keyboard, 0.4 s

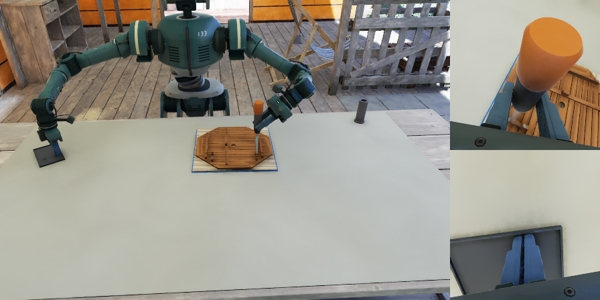R -692 778 1165, 0 100 0, 63 0 -78, 2. L 112 624 1104, -78 60 -17, -22 0 98, 29. Base. Camera 793, -1 55 83, 100 1 0

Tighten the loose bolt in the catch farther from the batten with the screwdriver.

R> x2 L> f3 s7 x29
